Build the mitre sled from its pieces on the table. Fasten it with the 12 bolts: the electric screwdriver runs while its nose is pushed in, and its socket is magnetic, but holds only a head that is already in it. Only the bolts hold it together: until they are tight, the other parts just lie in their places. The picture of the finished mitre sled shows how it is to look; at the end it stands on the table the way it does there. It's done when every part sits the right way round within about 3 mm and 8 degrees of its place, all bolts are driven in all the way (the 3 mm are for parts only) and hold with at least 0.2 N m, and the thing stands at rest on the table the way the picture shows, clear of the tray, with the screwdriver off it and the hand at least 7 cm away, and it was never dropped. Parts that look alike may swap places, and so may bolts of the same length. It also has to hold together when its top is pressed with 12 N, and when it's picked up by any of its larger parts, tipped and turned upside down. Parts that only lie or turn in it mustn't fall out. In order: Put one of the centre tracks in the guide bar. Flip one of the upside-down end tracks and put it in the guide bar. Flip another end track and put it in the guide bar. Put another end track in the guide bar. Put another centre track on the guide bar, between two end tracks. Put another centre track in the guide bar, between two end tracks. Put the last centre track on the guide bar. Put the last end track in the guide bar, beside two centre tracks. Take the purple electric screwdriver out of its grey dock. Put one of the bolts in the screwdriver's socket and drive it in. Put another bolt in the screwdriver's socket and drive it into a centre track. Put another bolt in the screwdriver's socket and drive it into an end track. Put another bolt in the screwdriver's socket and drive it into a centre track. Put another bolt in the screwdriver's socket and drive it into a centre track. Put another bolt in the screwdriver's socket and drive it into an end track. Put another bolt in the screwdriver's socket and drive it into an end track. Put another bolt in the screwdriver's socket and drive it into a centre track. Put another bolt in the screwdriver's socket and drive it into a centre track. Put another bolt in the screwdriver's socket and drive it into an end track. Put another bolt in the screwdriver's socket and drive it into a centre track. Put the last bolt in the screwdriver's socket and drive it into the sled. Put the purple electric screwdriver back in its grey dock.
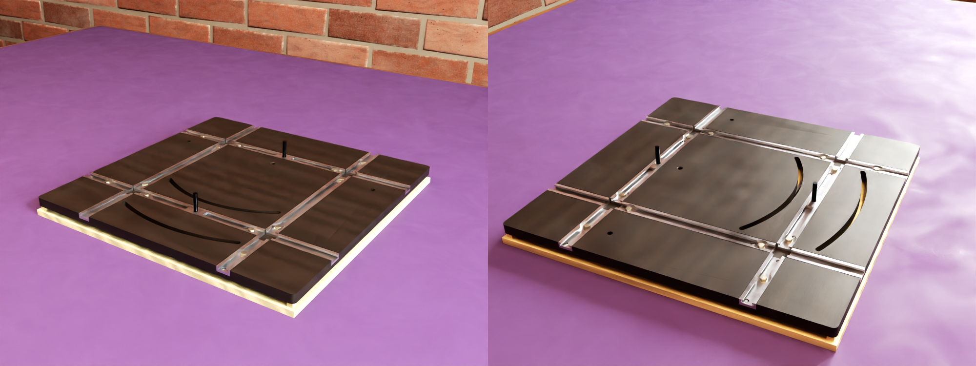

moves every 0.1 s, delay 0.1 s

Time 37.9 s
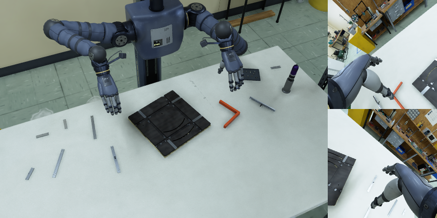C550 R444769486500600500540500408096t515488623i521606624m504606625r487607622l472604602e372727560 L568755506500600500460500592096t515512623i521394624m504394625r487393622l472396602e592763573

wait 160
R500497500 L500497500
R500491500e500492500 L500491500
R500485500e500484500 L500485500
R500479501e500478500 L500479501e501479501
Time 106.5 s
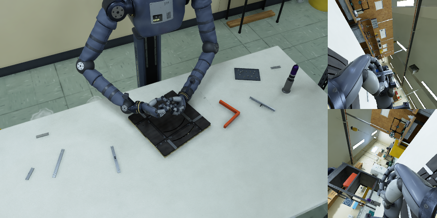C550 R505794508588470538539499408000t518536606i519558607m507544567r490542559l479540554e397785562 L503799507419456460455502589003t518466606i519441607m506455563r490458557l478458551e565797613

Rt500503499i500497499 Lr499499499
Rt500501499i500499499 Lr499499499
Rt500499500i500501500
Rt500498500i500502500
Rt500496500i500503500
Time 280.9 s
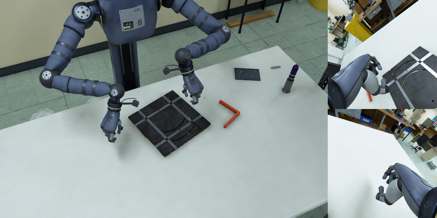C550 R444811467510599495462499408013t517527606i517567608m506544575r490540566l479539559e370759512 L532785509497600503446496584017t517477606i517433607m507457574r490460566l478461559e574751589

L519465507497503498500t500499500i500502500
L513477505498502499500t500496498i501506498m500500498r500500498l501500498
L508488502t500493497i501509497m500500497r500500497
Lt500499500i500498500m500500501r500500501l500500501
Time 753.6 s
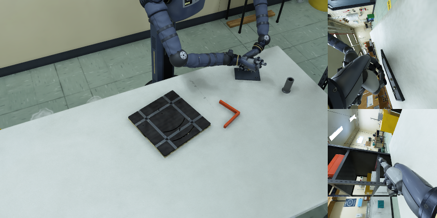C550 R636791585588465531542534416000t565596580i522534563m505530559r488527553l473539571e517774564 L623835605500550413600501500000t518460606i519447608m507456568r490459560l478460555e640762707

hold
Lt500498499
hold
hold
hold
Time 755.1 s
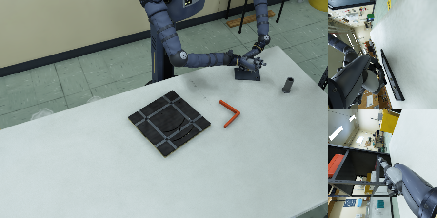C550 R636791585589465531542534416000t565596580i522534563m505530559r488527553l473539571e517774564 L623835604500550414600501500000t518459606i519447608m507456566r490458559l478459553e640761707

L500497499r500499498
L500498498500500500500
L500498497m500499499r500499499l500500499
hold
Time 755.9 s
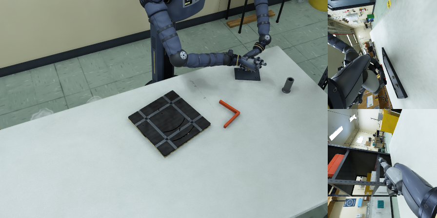C550 R636791585588465531542534416000t565596580i522534563m505530559r488527553l473539571e517774564 L624834603500550414600500500000t518459606i519447608m507455563r490457556l478458551e641761705

L500499498
hold
L499499499
hold
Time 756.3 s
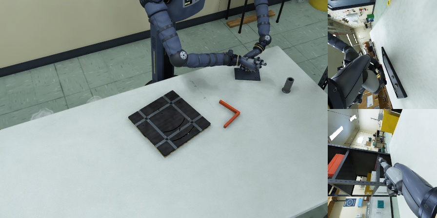C550 R636790585588465531542533416000t565596580i522534563m505530559r488527553l473539571e517774564 L624834602500550414600500500000t518459606i519447608m507455563r490457556l478458551e641761705

hold
hold
hold
L500499500502500500500t500494496i501506496
L500499500504500500500t500493496i501507496
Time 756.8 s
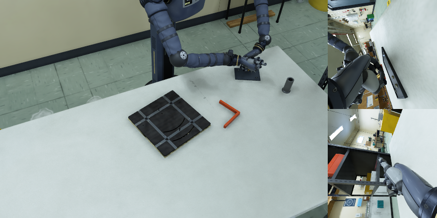C550 R636791585588465531543533416000t565596580i522534563m505530559r488527553l473539571e517774564 L624834602500550414600500500000t518459606i519447608m507455563r490457556l478458551e641761705

L500498500507500500500
L499497500510500500500
L499497500512500500500
L499497501513500500500
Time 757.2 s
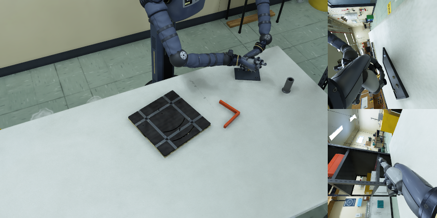C550 R636791585589465531543533416000t565596580i522534563m505530559r488527553l473539571e517774564 L623833603499560420600501500000t518459606i519447608m507455563r490457556l478458551e644757702

L500498501512500500500
L500499500509500499500
L500499500
L500499500501500500500
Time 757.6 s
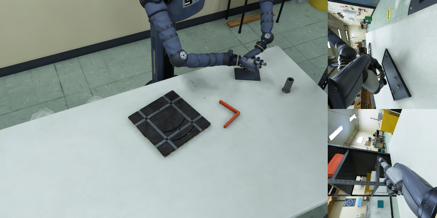C550 R636791585589465531542534416000t565596580i522534563m505530559r488527553l473539571e517774564 L623833603500571430600500500000t518460606i519447608m507455563r490457556l478458551e646752699

L499498499498500501500
L499497498494500500500
L500496498492500500500
L500495498491500500500
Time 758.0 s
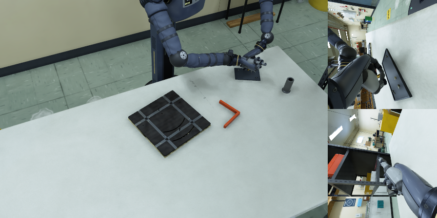C550 R636790585589465531542534416000t565596580i522534563m505530559r489527553l473539571e517774564 L623833603500568426600500500000t518460606i519447608m507455563r490457556l478458551e645754701

L501495497492500500500
L500495497494500500500
hold
Lt499495497i501506497
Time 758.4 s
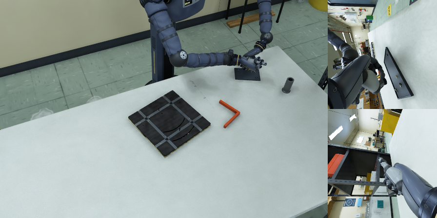C550 R637790585589466531542534416000t565596580i522534563m506530559r489527553l473539571e517773563 L623832602499560420600500500000t519459606i519448608m507455563r490457556l478458551e644756703

L501496498499500500500i501505497
Lt499496498m500500501r500500501l501500501
Lt499497498i501504498m499501502r500501502l501501502
L500497498m499501503
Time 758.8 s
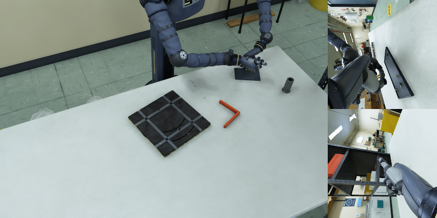C550 R637790585589466531542534416000t565596580i522534563m506530559r489527553l473539571e517773563 L623832602499560420600500499000t519459606i519448608m507455564r490457557l478458551e643757703

L500498499
L500499500m500500501
L500500501t498497498i500503498
L500502502
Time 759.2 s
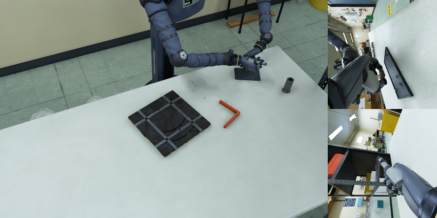C550 R637790585589465531542534416000t565596580i522534563m506530559r489527553l473539571e517773563 L623832603499560420600500499000t519459606i519448608m506456566r490458558l479459553e643757703

R499502501 L500505504
L500507505t499498499m500500501r500500501l500500501
L500507506t499498499i501502498
L500507506m500500502r500500502
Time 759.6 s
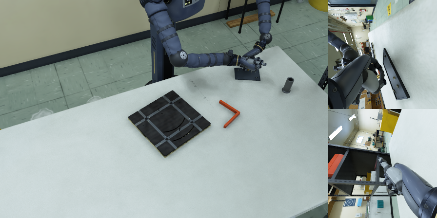C550 R636791586589465531542534416000t565596580i522534563m505530559r488527553l473539571e517774564 L623834604499559420600500500000t517459606i519448608m506456566r490458559l478459553e643758704

R500498500500500500500 L500506504i500502499l501500501
L500503502t501499500i500501500m500500502r500501502l501501501
R500499500
Lt501499499l500500501
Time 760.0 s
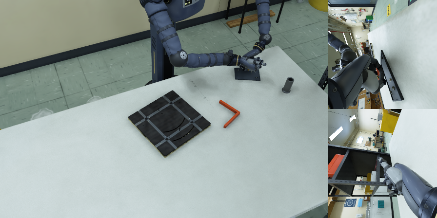C550 R636791585588464530542534416000t565596580i522534563m505530559r488527553l473539571e517774564 L624836605499560420600500500000t517459606i519449607m506456568r490459561l479460555e642759704

hold
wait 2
R500498499
R499495497 L500497503t500501500i499498500m500500502r500500501l500501501
R497492493e498493492 L500495505501500500500t500504500i499495500m500501504r500501503l500501503
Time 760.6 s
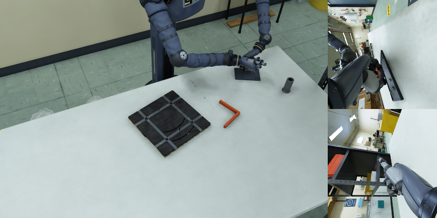C550 R636790585588465530543534416000t565596580i522534563m505530559r488527553l473539571e517774564 L624836605499560420600500500000t517459606i520449607m506456569r490459561l479460555e642758705

R492488486499502501500 L501492506504499500500t500506501i499493501r500501505l500501504
R485487479498504503500 L502490504508498500500m500500503r500501503
R473489472496506504500e474489479 L504490498513496500500t500503500m500500502r500500502
R462492468495507505500 L504491493516495501500t500501500
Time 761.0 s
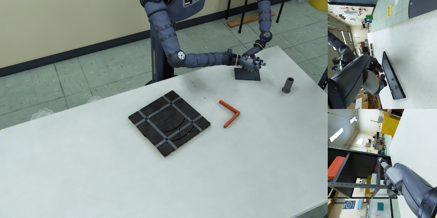C550 R632786578591468527538533414000t565596580i522534563m505530559r488527553l473539571e510770557 L625833608501566425600500502000t517464607i519442608m506457573r490460566l479461559e645752704

R458495465495508505500e462488479 L505490490517495501500m500500501
R458496465494509505500 L506490490517494501500
R460496466494509505500e464488485 L507490490517492501500
R460497467494509505500 L507490490517491502500
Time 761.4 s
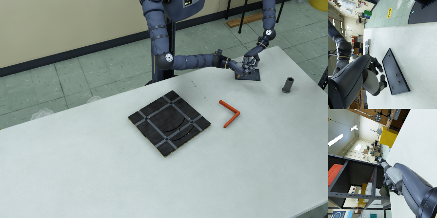C550 R614784562596477518524527407000t565596580i522534563m505530559r488527553l473539571e493765548 L627829604506583444599501511001t517465607i518442608m506457574r490460566l479461559e649744695

R460498467494509504500e466487490 L508490490516490503500
R460498466494510504500 L508491490515490503500
R460497466495510504500 L507492490514489503500
R459497466495510504500e466486495 L507492490513488504500
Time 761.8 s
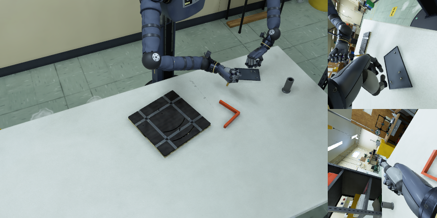C550 R597784547599484506509520402000t565596580i522534563m505530559r488527553l473539571e478759545 L631826600508594466597501526001t517465607i518442608m506457574r490460566l479461559e651738685

R458496465494510504500 L507492490511487504500e501488481
R458496465494509504500 L507493489510486504500
R459497466494509503500 L508494489509485504500
R460497467494510503500e473486502 L508494491509484504500
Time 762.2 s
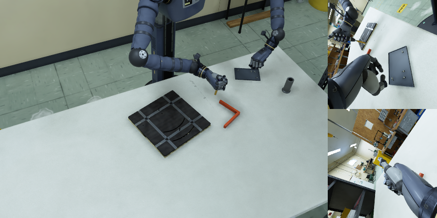C550 R579783531599490493494512401000t565596580i522534563m505530559r488527553l473539571e463753544 L634823596507598484589501545001t517465607i518442608m506457574r490460566l479461559e651734678

R460496468495510503500 L508494491507483504500
R459496468495510502500 L508496492505483504500
R459497468495510502500 L508496492504483504500
R459496468494510503500e479487505 L507497492504484503500
